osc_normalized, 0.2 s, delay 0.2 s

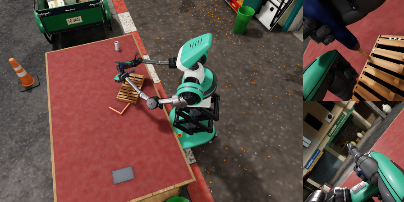R 684 -7 219, 13 99 7, 99 -14 6, 0, tips 67 94 80, 21 46 82, 5 41 79, -12 37 72, -29 44 75. L 683 -5 63, 0 0 -100, -79 61 0, 0, tips 21 -44 81, 17 -48 125, 7 -43 74, -10 -40 66, -22 -39 59. Base. Camera 129 1146 1579, 13 -55 -83, -98 -21 -2

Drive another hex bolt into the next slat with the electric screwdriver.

[0.000, 0.000, 0.000, 0.000, 0.000, 0.000, 1.00, 0.000, 0.000, 0.000, 0.000, 0.000, 0.000, 0.000, 0.000, 0.000, 0.000, 0.000, 0.000, 0.000, 0.000, 0.000, 0.000, 0.000, 0.000, 0.000, 0.000, 0.000, 0.99, 0.000, 0.000, 0.000, 0.000, 0.000, 0.000, 0.000, 0.000, 0.000, 0.000, 0.000, 0.000, 0.000, 0.000, 0.000, 0.000, 0.000, 0.000]
